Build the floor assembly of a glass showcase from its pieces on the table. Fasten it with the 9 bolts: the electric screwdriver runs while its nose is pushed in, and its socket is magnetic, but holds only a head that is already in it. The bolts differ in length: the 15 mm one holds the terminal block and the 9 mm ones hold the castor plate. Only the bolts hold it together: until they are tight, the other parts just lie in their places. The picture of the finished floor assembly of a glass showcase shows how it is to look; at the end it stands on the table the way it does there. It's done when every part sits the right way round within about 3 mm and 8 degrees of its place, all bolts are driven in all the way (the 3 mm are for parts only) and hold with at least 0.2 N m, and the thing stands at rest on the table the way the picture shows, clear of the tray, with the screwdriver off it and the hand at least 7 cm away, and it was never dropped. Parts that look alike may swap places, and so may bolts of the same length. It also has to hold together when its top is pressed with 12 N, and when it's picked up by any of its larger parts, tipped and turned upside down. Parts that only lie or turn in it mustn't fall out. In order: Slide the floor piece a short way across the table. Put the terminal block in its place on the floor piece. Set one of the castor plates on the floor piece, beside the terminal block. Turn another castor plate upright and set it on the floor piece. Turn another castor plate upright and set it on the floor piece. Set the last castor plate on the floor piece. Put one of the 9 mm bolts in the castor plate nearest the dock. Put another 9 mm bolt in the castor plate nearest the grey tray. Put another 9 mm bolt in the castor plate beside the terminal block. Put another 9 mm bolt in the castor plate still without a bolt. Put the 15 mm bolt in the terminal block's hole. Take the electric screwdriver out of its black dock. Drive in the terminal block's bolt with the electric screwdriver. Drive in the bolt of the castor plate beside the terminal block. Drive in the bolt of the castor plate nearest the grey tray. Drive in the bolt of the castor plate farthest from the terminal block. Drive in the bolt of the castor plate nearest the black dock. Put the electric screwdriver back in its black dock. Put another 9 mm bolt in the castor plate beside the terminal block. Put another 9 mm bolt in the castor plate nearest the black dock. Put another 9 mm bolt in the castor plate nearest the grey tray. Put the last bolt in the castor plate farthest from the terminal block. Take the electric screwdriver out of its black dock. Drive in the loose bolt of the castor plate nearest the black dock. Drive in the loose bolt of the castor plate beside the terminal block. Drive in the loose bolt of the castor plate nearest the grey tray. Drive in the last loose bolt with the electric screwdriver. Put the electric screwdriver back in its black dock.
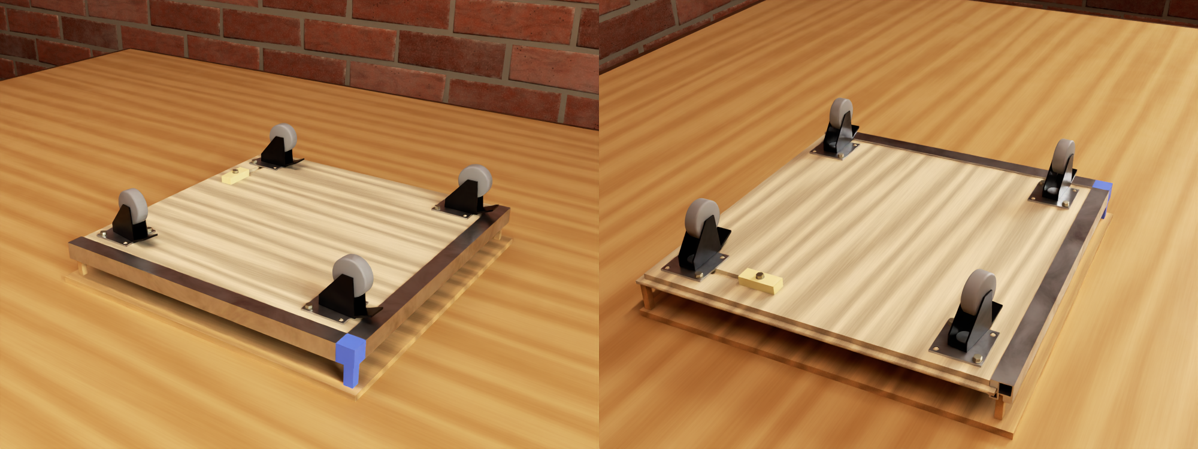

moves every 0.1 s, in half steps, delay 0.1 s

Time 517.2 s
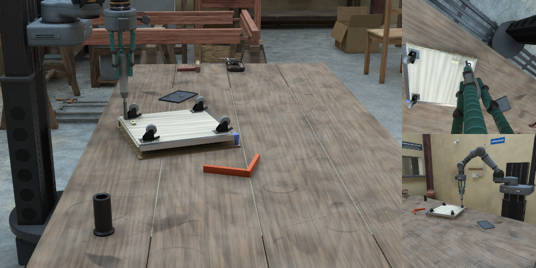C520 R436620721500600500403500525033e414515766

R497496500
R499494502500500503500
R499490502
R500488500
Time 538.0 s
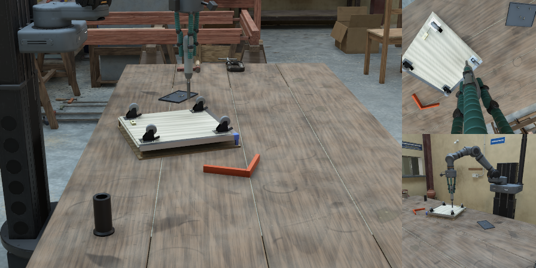C520 R489610738499600502476498597033e443519769

R505532504
R498524499
R498512499
R500502500
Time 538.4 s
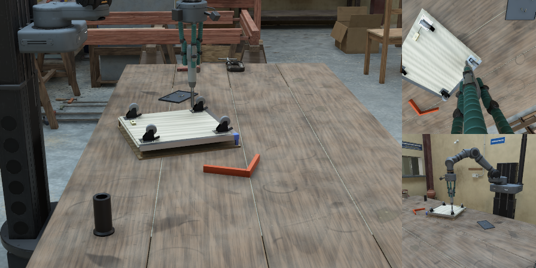C520 R491617739500600502479498598033e445522769

R500500500
hold
hold
hold
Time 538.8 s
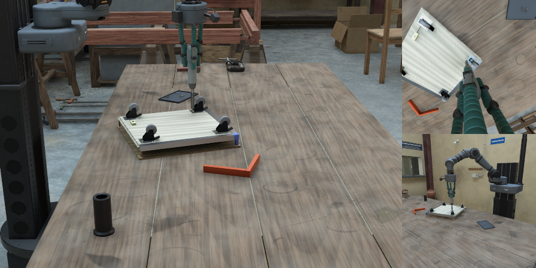C520 R491618739500600502479498598033e446522769

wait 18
R500498500500502500500
R499498502500508500500
R500500503500516500500
R502500504500524500500
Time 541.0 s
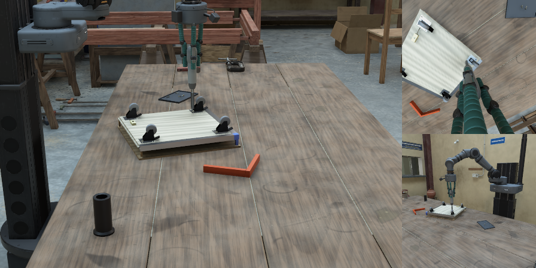C520 R491618739500600502484498599033e446522769

R502500504500524500500
R500500503500518500500
R500502503500512500500
R499502502
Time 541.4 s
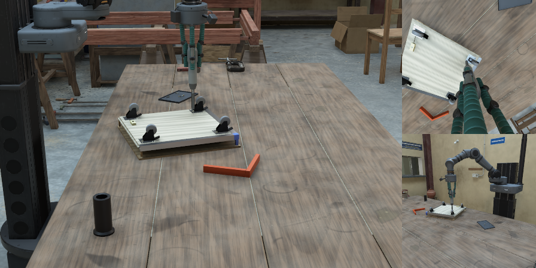C520 R491618740500600502498498600033e446523770

R500504500
R500504500
R500502500
R497502500
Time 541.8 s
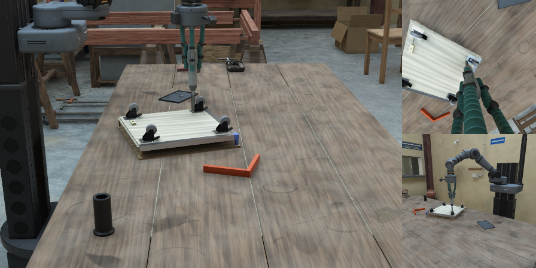C520 R491620740500600502500498600033e446523770

R497502500
R500498500
hold
hold
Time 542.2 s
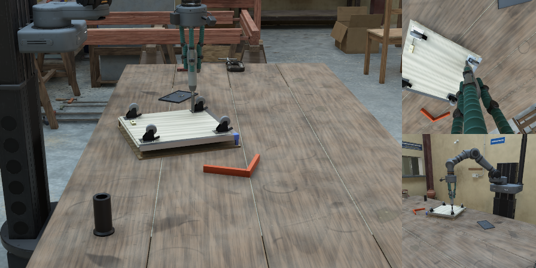C520 R491620740500600502500498600033e446523770

hold
hold
hold
hold
R499498502
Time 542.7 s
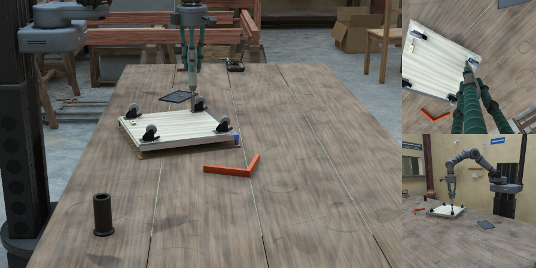C520 R491620740500600502500498600033e446524770

R496498502
R495498503
R495498503
hold
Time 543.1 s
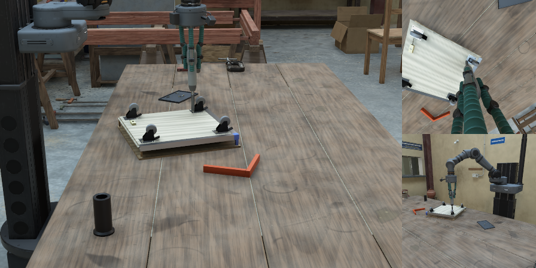C520 R491620740501600502500498600033e446523770

hold
hold
R500500500
R504500498
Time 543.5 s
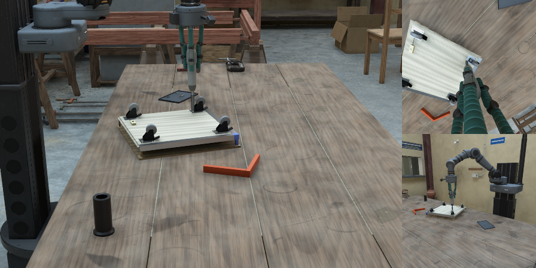C520 R491620740501600502500498600033e445523771

R507500498
R505500497
R504498498
hold
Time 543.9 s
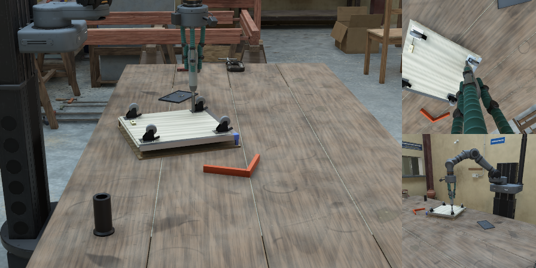C520 R492620740500600503500497600033e447524770

R499498502
R496498502
hold
hold
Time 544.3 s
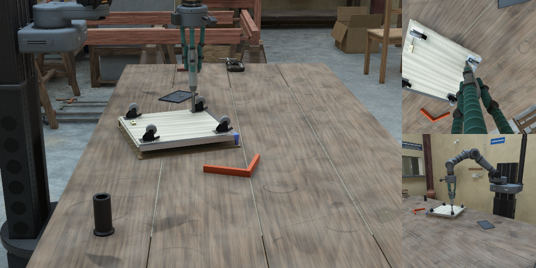C520 R491620740500600502500498600033e446524770

hold
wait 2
R500498500500496500500
R500500500500490500500
R502500501500488500500
